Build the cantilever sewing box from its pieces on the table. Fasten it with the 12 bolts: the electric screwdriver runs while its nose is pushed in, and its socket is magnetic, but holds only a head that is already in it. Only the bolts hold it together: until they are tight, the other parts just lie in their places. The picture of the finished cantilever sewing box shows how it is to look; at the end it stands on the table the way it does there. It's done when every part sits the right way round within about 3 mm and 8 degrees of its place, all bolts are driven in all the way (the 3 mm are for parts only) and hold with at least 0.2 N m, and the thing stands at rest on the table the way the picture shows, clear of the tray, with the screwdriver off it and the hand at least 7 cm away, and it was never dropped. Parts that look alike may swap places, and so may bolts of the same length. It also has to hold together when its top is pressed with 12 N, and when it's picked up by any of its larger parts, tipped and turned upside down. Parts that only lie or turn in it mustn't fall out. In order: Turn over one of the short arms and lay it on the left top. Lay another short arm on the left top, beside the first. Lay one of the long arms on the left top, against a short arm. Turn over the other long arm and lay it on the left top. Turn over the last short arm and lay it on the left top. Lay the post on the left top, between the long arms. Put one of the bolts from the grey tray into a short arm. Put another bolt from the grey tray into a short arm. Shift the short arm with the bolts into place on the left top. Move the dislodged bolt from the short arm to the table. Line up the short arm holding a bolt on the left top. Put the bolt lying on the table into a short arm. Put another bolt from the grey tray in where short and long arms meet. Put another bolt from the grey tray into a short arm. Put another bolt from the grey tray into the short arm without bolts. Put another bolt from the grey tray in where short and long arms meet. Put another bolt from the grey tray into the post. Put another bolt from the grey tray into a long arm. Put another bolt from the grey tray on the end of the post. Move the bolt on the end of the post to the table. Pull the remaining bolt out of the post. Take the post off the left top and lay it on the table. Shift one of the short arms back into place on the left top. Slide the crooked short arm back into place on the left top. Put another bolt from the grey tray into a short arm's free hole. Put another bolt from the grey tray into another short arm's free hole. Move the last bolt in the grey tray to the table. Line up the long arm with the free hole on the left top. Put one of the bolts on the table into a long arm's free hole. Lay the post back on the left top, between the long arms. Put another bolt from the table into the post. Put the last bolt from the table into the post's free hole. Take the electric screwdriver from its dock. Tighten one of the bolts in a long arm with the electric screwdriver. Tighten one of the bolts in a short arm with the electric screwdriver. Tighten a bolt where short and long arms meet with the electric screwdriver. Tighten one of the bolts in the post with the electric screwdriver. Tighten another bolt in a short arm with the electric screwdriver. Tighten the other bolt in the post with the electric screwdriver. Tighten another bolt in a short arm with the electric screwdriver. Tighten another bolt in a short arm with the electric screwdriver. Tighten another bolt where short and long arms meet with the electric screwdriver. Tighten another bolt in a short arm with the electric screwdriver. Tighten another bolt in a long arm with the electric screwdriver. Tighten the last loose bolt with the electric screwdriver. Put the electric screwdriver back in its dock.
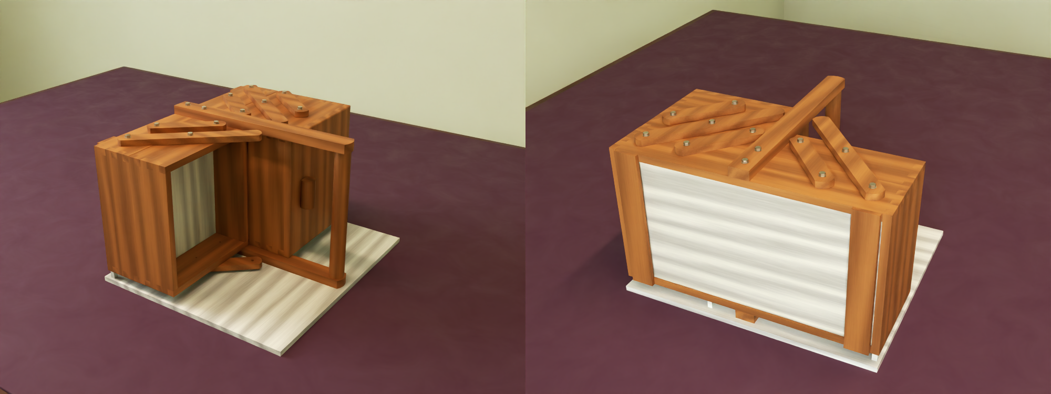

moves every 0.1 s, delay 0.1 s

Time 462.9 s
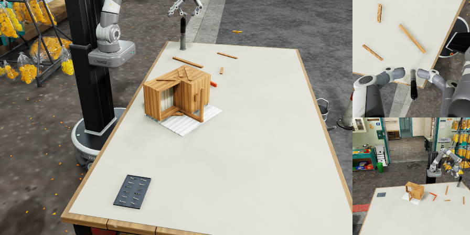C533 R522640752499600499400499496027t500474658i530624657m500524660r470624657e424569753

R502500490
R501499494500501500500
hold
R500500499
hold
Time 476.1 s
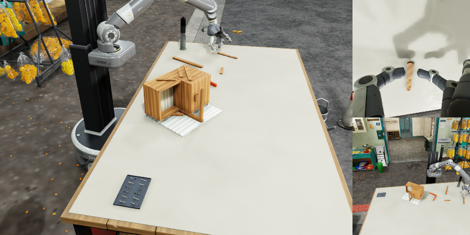C533 R575705782523597488562495578027t500474658i530624657m500524660r470624657e472604758

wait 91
R500500500
R500501500
R501505499
R501510499
R501513499500499500500
R501513499
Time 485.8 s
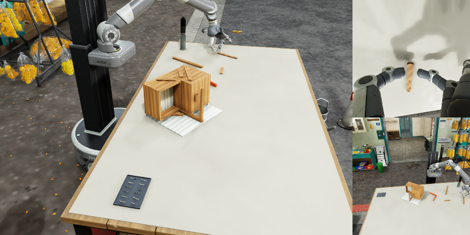C533 R576707781523597488562495578027t500474658i530624657m500524660r470624657e473605758

R501510499
R500507499
hold
R500501500
hold
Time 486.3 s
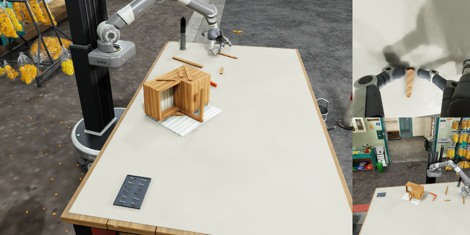C533 R576712781523597488561495579027t500474658i530624657m500524660r470624657e474607758

Rt500505500m500496500
Rt500506500m500495500
hold
Rt500504500m500495500
Rt500503500m500495500
hold
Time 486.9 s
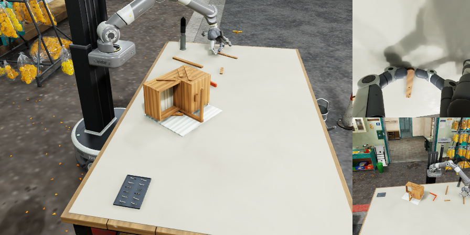C533 R576712781523597488561495579016t500479658i530624657m500519660r470624657e474607758

Rt500503500m500495500
Rt500499500m500499500
Rt500500499i500497503m500498499r500497503
Ri500493505r500493506
Rt500502499i500493506m500497499
Rr500496503
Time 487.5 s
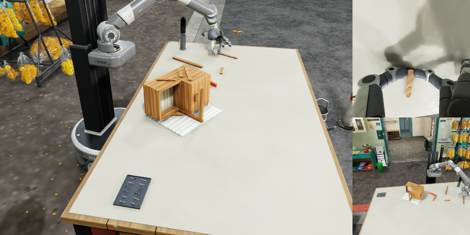C533 R576712781523597488561495579012t500480658i530620661m500515660r470621661e474607758

Ri500495504r500496503
Rr500496503
R500498500r500496503
R500494499i500496503r500497502
R500489499
R501481499
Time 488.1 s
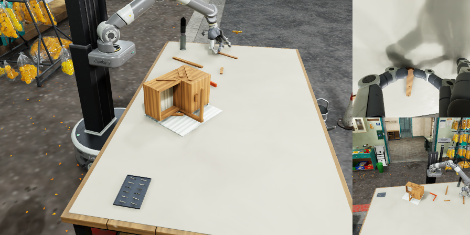C533 R576710781523597489561495579011t500481658i530614665m500515660r470614666e474606758

R501476499
R500473500501501501500
R500471500502503503500
R499470501503505505500
R499470502504507506500
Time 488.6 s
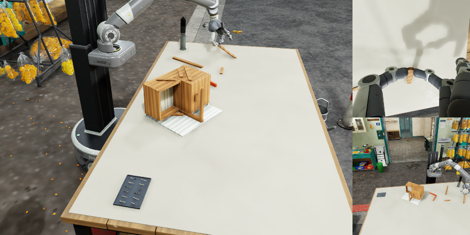C533 R576696781520597490564494577011t500481658i530613666m500515660r470613666e472602756

R498469503506508507500
R497469504507509507500
R497471504508509507500
R498474504508509508500m500497499
R499480504509509508500
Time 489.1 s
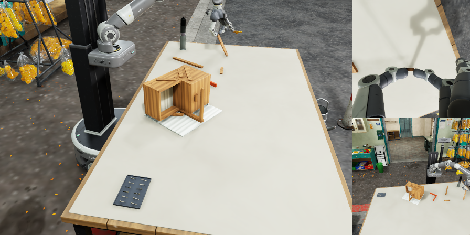C533 R575679783508600500576494565011t500481658i530613666m500515660r470613666e475605753

R500487503510510508500
R500493502511510508500
R501498502512510508500
R500500503513510508500
R500500502513510507500
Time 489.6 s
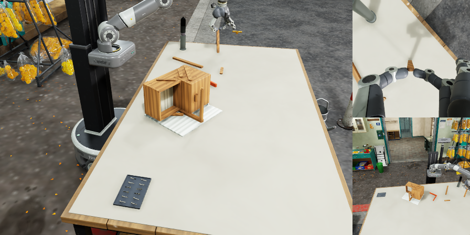C533 R575673785495598520588495548011t500481658i530613666m500514660r470613666e482614748

R501499502513510506500
R501499503513510506500
R501500502513510505500
R500500501514510504500
R500498502514510504500
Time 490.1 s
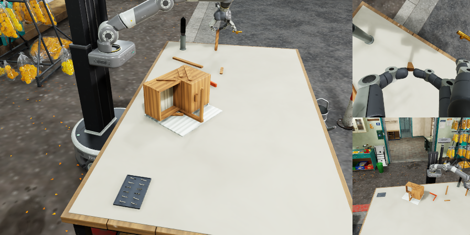C533 R575673787491589545596495529011t500481658i530613666m500514660r470613666e484614739

R500499502514510503500
R500500503514509502500
R499499502513509502500
R500499501510508502500
R500500501507505501500
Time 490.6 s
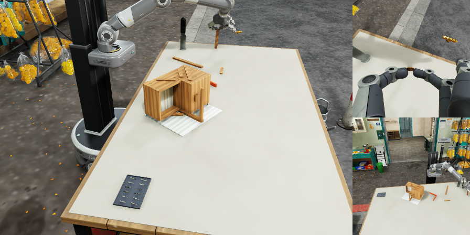C533 R575672789496574567599496510011t500481658i530613666m500514660r470613666e481607729

R500500500504503500500
R499500500502501500500
hold
hold
hold
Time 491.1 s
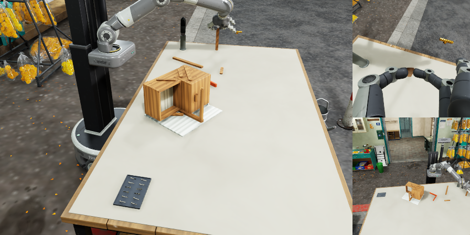C533 R575672789498570571600496506011t500481658i530613666m500514660r470613666e480605727

hold
Re502502486
hold
hold
hold
hold
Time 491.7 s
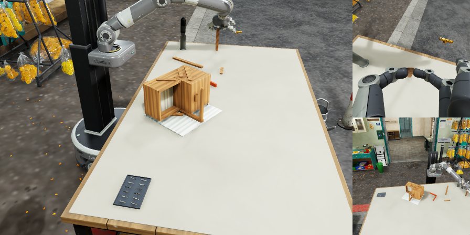C533 R575672789498570571600496506011t500481658i530613666m500514660r470613666e480605723

hold
hold
hold
hold
hold
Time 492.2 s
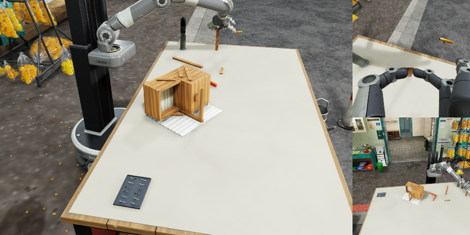C533 R575672789498570571600496506011t500481658i530613666m500514660r470613666e480605723

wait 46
R500501499
R501502494
R502504489
R502504483
R502503479
R502503475498500500500
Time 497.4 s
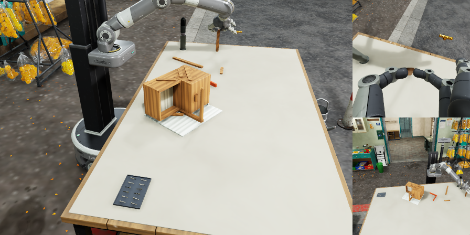C533 R576674784499570571600496506011t500481658i530613666m500514660r470613666e481606721

R503504472495500500500
R503504472492500499500
R503505470490500499500
R503507470487500498500
R503510471484500498500
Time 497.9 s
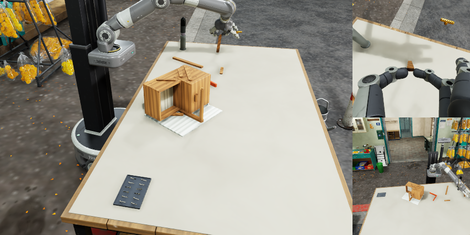C533 R578677767500579561600495506011t500481658i530613666m500514660r470613666e480606718

R502513474483500499500
R502517475484500499500
R503520476483500498500
R502522478483499498500
R501524481484500499500
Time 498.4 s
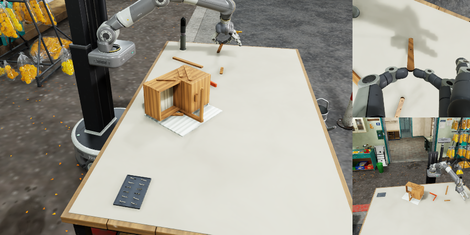C533 R579686752502594534600495508011t500480658i530613666m500514661r470613666e480604723

R502527483484500498500
R502529488486500498500
R501531491488500499500
R501531492489500499500
R500528494491500499500
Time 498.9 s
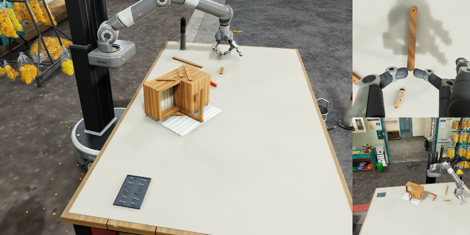C533 R580702744504599509599495509011t500481658i530613666m500514661r470613666e481607730

R500523496494500499500
R500516498497500499500
R500509499
R500504500
hold
